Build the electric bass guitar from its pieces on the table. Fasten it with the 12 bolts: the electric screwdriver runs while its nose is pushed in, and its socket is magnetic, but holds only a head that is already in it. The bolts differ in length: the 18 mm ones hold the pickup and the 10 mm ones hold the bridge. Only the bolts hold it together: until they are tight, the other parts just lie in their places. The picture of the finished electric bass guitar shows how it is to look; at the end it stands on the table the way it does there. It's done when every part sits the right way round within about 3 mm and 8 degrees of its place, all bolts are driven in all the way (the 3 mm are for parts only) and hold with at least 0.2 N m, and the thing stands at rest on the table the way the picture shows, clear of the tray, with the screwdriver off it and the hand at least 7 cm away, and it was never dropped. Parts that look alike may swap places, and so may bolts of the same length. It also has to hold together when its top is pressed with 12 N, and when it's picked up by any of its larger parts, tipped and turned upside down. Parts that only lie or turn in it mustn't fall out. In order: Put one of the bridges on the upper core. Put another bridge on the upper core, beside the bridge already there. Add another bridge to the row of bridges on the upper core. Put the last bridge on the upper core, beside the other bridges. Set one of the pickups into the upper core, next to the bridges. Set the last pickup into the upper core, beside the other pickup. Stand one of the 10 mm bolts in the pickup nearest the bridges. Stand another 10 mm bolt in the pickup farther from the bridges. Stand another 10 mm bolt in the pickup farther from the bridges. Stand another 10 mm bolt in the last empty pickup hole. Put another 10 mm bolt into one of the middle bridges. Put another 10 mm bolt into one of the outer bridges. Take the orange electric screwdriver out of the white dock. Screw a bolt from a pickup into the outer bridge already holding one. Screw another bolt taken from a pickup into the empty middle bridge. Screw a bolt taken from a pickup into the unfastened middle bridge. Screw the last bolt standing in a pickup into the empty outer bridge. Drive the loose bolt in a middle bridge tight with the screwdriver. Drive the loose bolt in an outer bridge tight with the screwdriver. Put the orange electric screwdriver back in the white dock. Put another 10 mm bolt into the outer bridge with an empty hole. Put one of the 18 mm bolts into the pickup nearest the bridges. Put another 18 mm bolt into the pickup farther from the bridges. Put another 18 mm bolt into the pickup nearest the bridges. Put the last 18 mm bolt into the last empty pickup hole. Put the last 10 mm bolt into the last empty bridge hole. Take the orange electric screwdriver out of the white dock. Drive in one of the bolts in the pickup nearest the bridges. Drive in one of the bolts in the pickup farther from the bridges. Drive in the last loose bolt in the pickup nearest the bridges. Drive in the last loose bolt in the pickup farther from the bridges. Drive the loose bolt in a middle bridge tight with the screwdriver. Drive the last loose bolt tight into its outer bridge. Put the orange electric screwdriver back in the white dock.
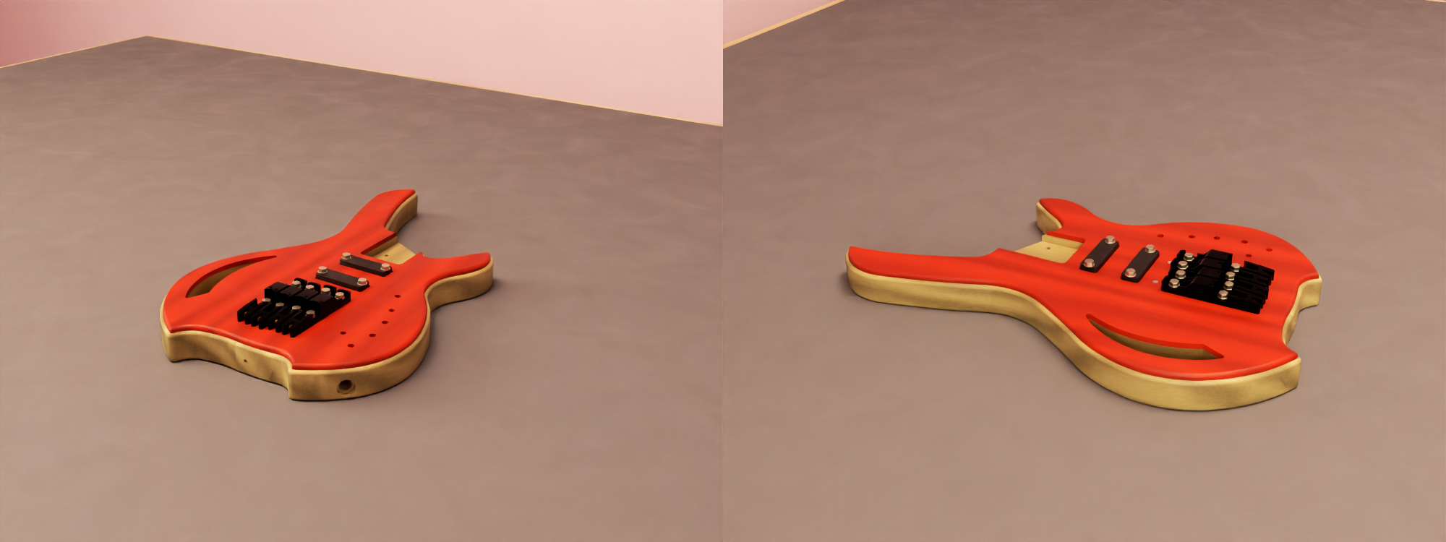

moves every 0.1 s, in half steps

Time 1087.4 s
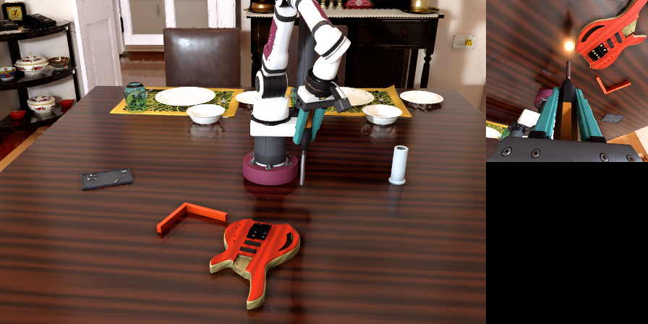C525 R530617527484594529409498459027

R586496563504468499500
R586498563504468499500
R584498563504468499500
R584498565504468499500
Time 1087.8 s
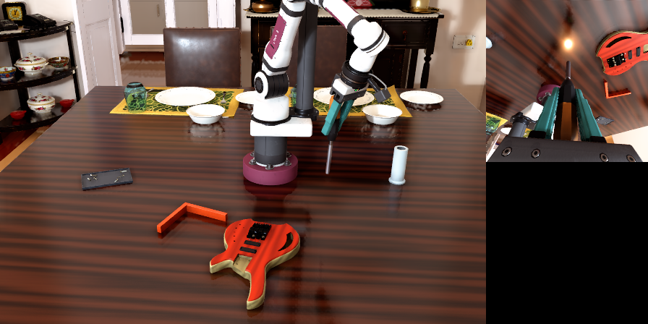C525 R550616541475593526423498436027

R584498565504468497500
R583500569504468497500
R581500571504468497500
R583502573504468497500
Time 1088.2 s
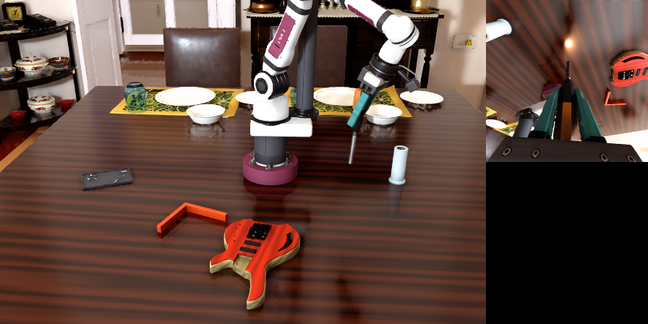C525 R567616555470593521440498420027

R581502573501468496500
R581500573501468496500
R581500571501468496500
R581502571501470496500
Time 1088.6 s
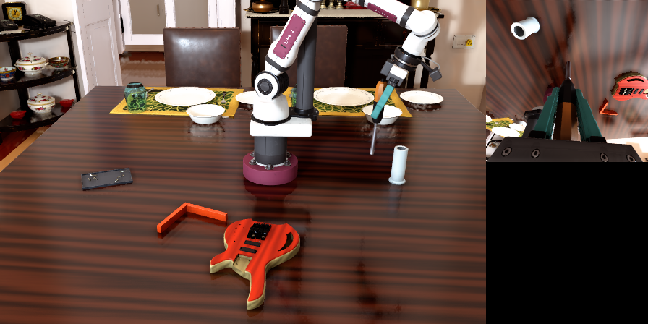C525 R584616569467593513461499408027

R581506571501468496500
R579508570501468496500
R574508568501468496500
R570510567501472494500
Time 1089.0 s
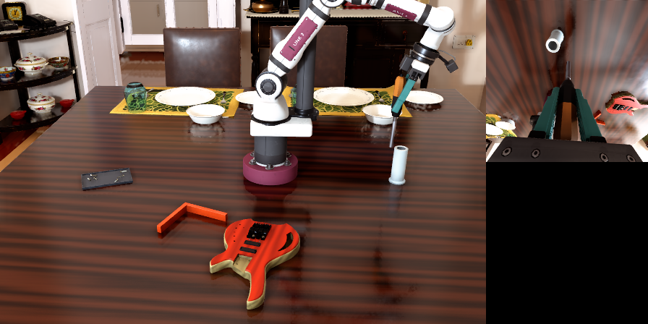C525 R600617583466594505483499401027

R554522553501478496500
R535534535501486496500
R519542518500492498500
R509542507500496498500
